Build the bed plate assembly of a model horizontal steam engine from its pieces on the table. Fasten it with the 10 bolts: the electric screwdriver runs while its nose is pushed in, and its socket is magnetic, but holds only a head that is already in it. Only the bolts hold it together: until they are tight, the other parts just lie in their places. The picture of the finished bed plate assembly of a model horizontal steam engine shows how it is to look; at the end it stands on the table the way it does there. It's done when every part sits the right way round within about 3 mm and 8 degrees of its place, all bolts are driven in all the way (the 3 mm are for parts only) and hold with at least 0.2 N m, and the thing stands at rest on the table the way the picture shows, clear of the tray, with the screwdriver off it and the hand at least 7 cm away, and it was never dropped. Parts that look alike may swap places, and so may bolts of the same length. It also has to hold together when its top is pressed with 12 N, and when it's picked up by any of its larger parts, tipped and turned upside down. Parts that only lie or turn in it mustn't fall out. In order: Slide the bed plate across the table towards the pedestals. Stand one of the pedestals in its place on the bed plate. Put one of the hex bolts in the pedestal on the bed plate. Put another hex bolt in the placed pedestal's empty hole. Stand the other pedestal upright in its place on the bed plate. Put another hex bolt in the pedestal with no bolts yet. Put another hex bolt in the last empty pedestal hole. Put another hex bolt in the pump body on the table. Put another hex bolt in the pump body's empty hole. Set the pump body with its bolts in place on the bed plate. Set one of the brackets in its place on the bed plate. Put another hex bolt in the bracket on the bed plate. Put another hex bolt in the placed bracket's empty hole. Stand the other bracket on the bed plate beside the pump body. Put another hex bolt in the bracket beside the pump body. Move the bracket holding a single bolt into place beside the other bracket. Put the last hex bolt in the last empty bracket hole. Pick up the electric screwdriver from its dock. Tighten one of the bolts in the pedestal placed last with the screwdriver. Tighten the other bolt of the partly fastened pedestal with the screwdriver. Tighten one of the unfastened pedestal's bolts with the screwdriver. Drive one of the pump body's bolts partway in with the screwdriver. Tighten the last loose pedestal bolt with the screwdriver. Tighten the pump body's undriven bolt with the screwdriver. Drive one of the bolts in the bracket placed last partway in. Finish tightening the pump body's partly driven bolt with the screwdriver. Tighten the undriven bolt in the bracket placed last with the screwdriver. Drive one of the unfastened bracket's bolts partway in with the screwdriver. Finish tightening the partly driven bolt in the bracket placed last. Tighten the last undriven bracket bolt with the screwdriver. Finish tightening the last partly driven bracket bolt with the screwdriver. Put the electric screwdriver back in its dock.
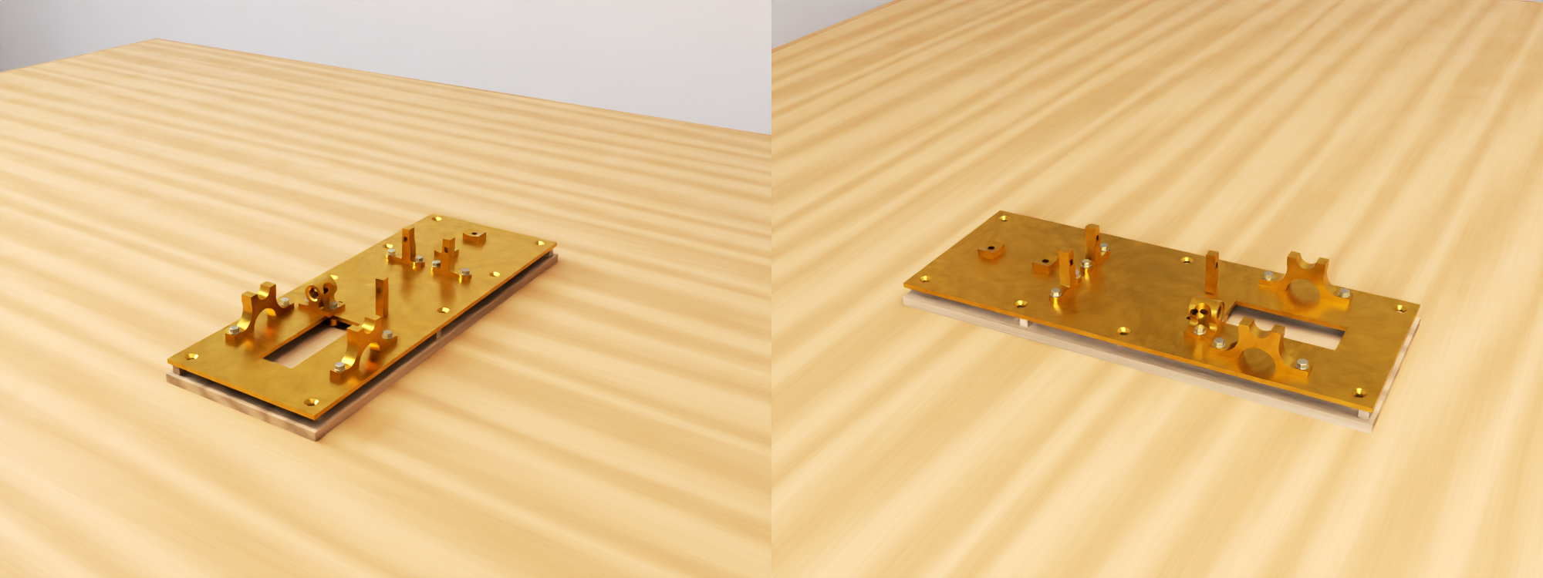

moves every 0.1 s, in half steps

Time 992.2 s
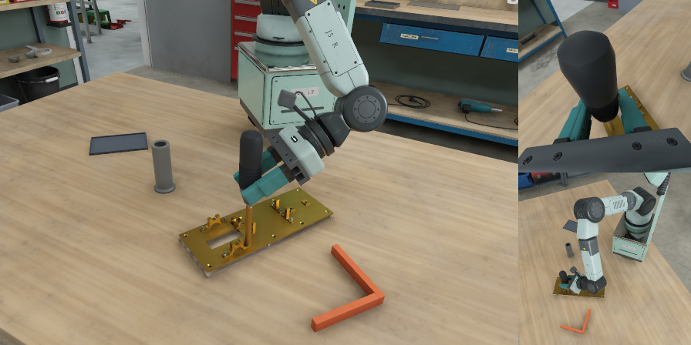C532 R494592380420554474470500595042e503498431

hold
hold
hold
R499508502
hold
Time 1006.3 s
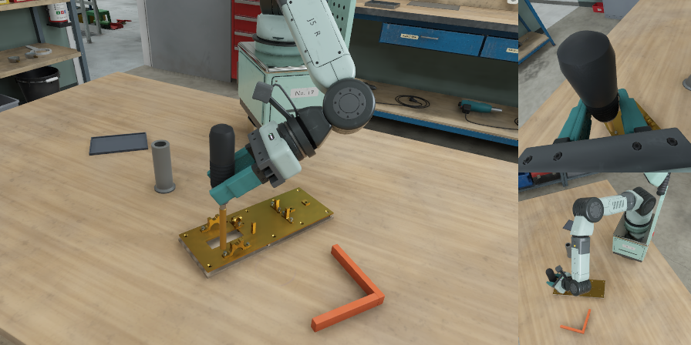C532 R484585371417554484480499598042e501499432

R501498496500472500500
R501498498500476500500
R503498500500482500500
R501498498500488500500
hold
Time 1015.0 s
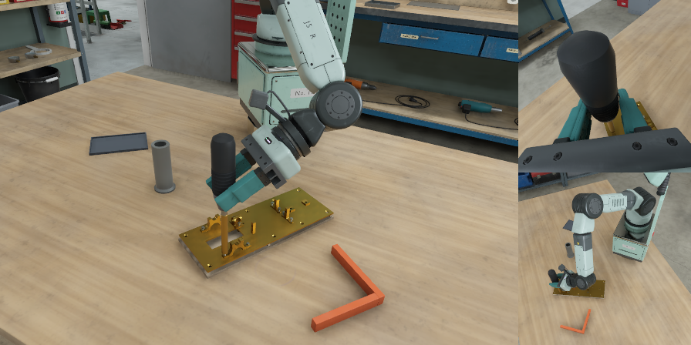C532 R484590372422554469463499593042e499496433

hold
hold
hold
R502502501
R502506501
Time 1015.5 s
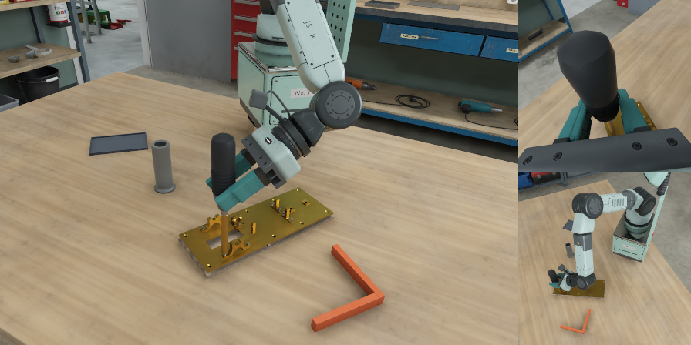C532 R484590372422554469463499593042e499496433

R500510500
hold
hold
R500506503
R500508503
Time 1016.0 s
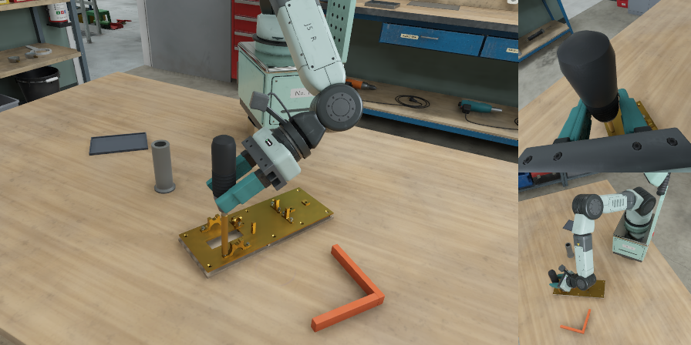C532 R484590372422554469463499593042e500496433

hold
R499508502
hold
hold
R499508502
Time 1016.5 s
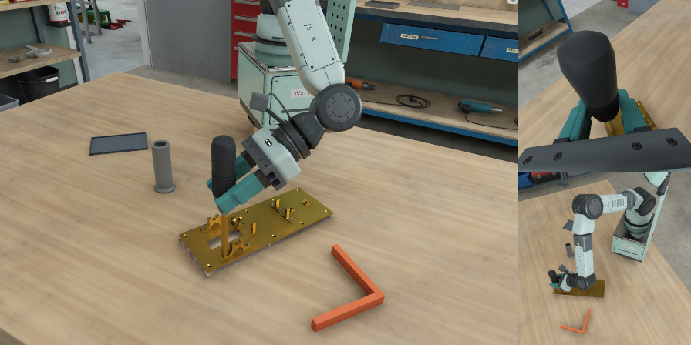C532 R484590372422554470463499593042e500496433

hold
hold
R499508502
hold
hold
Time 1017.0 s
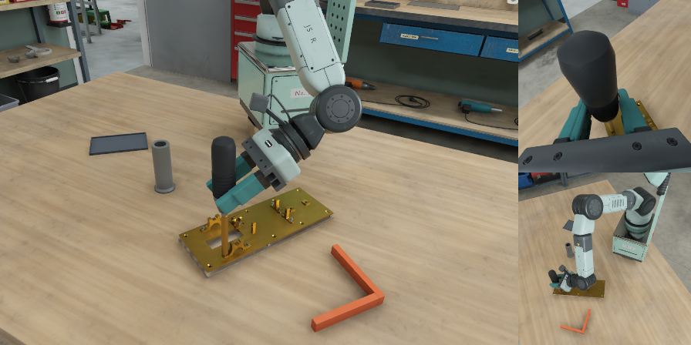C532 R484591372422554469463499593042e500496433

R500508503
hold
R500508500
hold
hold
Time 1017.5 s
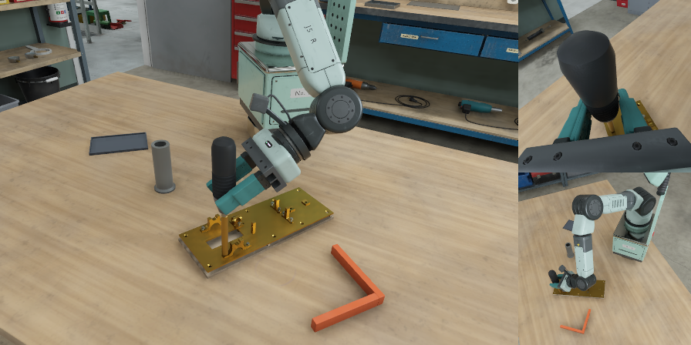C532 R484591372422554470463499593042e500497433

R500508503
hold
R499510502
hold
hold
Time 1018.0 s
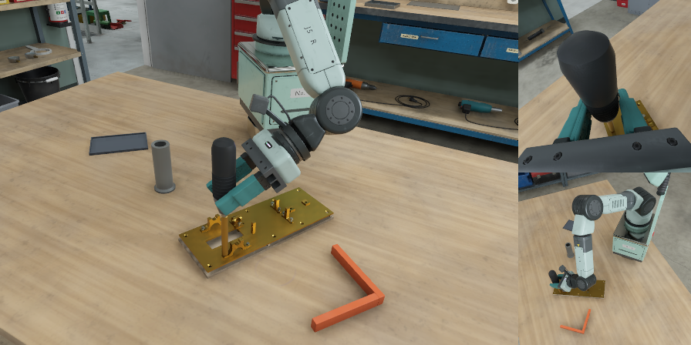C532 R484591372422554469463499593042e500497433

hold
hold
hold
hold
hold
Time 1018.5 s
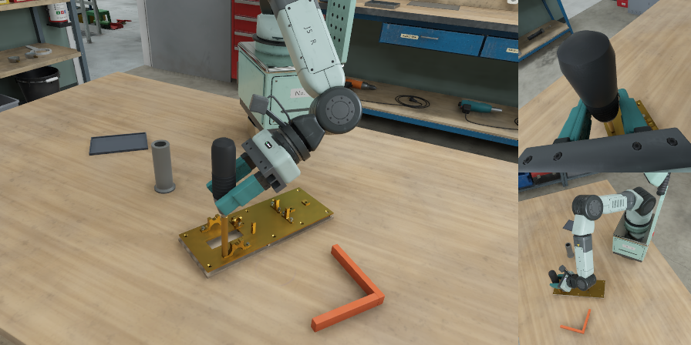C532 R484591372422554469463499593042e500497433

hold
hold
R502510501
hold
R499508502
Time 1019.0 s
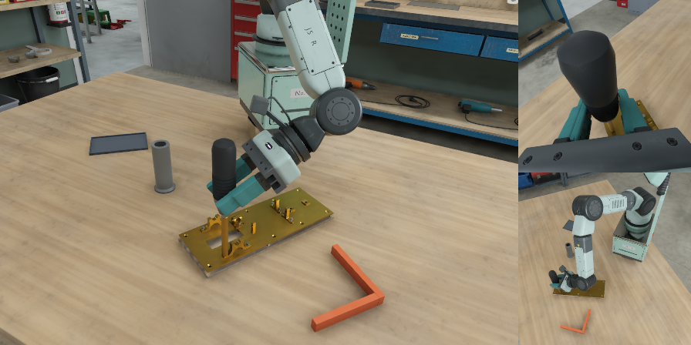C532 R484592372422554470463499593042e500497432

R499508502
hold
hold
hold
hold
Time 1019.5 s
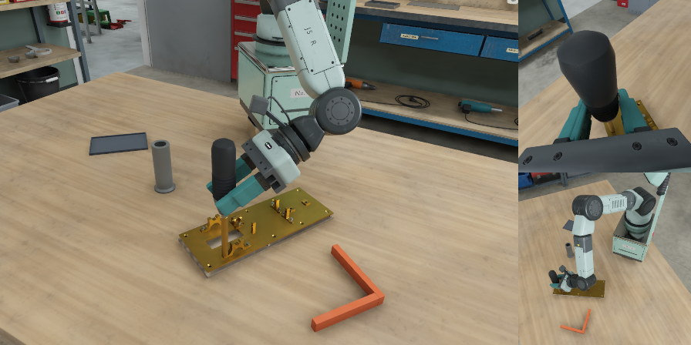C532 R484592372422554469463499593042e500497433

hold
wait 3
Re636464502
hold
hold
hold
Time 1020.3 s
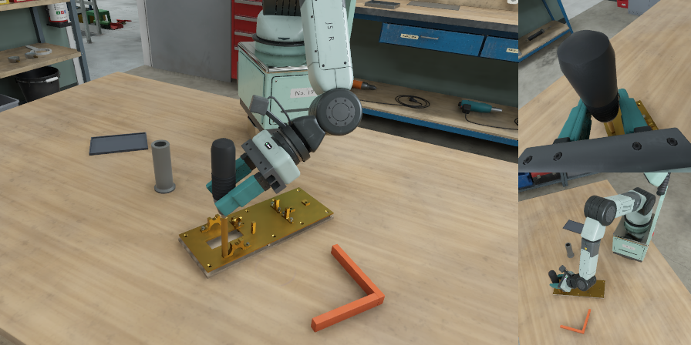C532 R484592372422554469463499593042e517492433

hold
hold
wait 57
R502502501
R500494503
R499482504501498498500
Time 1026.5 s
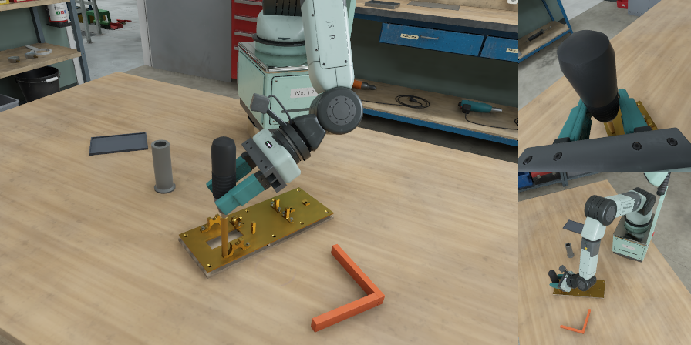C532 R484591372421554469463499593042e517491433

R496468507501496498500
R489454517503492500500
R479456525502486501500
R468464536500480500500
R463476545500476500500
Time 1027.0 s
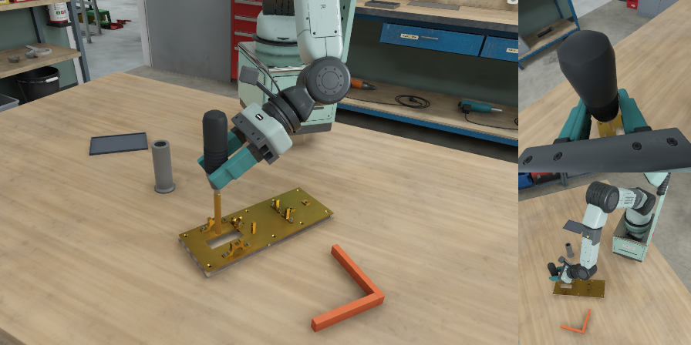C532 R481582376424554463455498589042e514480440

R463492545500476500500
R472506537502480501500
R481512526502488501500
R491514514500494500500
R496514505
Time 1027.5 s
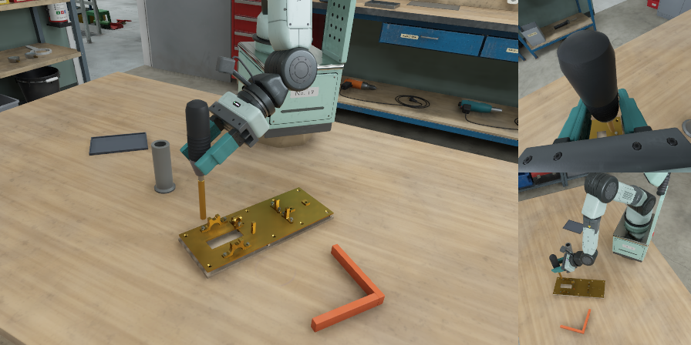C532 R473583386432554451440498580042e508475444

R499512502500498500500
R500508500
R500506500
hold
hold
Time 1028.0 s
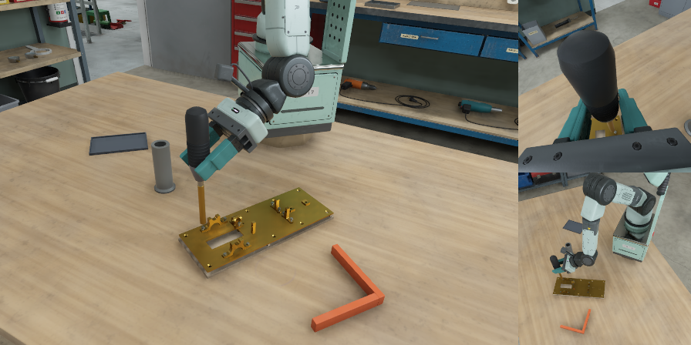C532 R473585386433555450440498580042e508477443

hold
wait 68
R499498504
R499498507
R498498509
R498502506
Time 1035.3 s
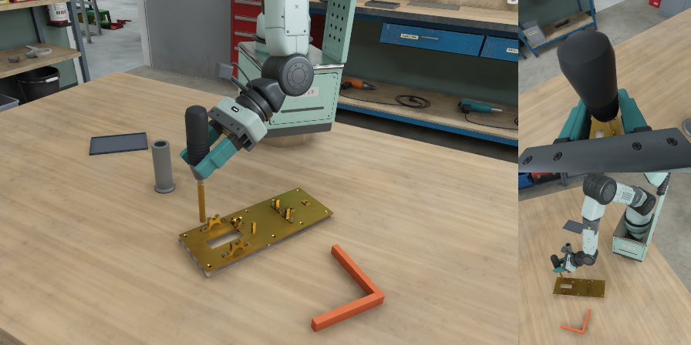C532 R473585387432554450440498580042e508477443

R500504503
R500506500
R500506500
R500508500
R502506501
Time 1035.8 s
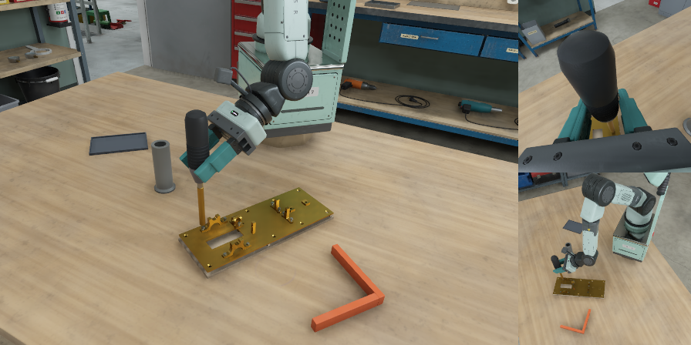C532 R473588387432554450440498580042e507478442

R502504501
R500504500
hold
R500502500
R500502500
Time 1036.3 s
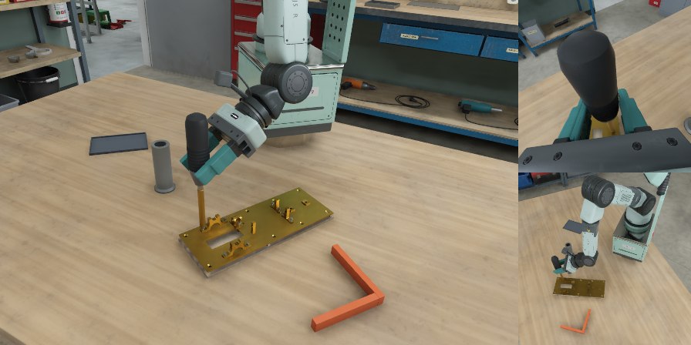C532 R473589387432555450440498580042e507479441

R500502500
R500502500
R500502503
hold
R500500503
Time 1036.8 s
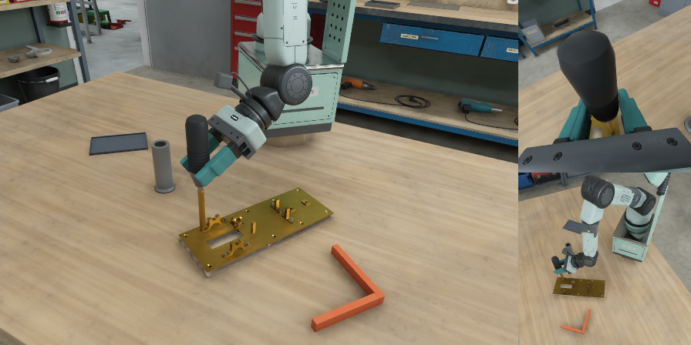C532 R473590388432554450440498580042e507480441

hold
R499498502
hold
hold
hold
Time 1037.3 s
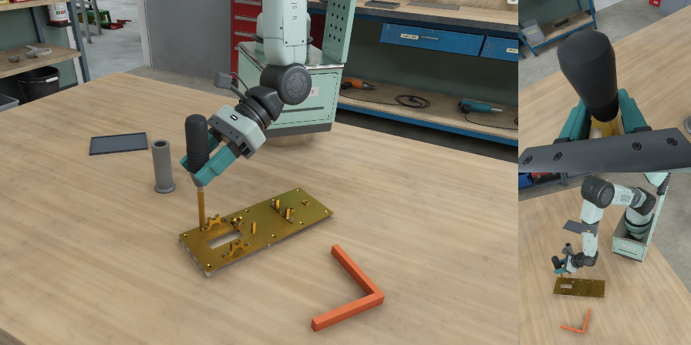C532 R473590388433555450440498580042e507480441

Re480502502
hold
R500502500
R502506501
R502508501
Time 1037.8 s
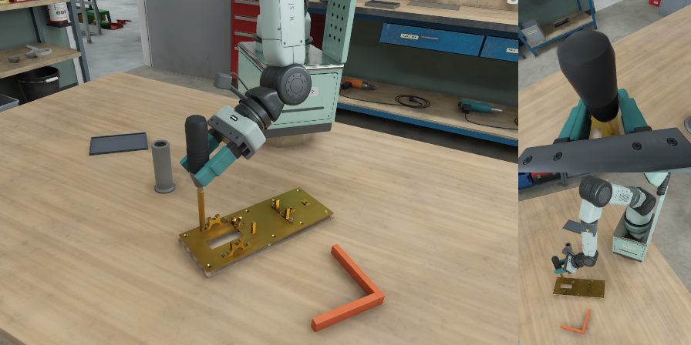C532 R473590388432554450440498580042e504480441

R500510500
R500506500
hold
R499506502
hold
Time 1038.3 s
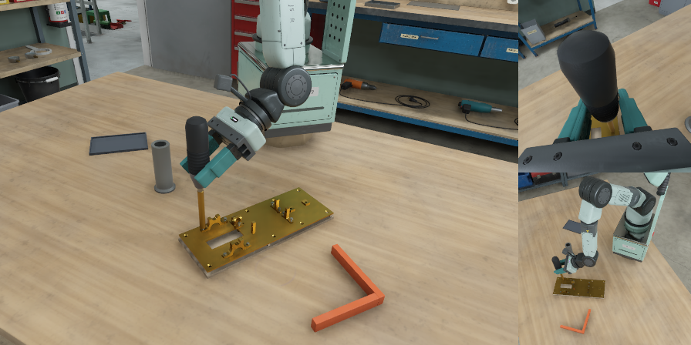C532 R473590388433554450440498580042e504481441

hold
R500506500
hold
hold
R500506500
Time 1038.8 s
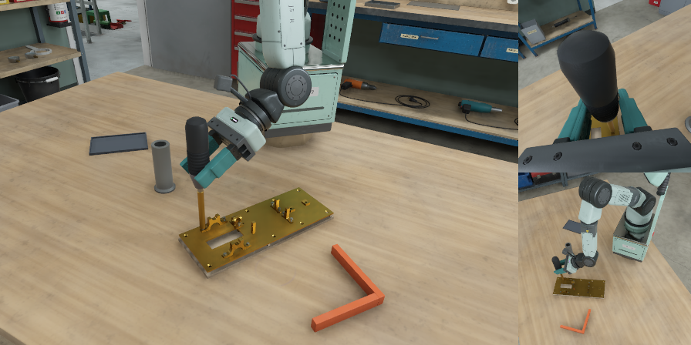C532 R473591388432554450440498580042e504481440

hold
hold
R499506502
hold
hold
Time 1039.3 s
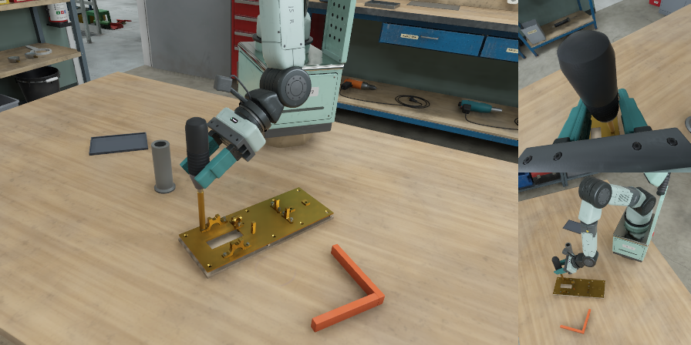C532 R473591388433554450440498580042e504481440

R500506500
R500508500
hold
hold
hold
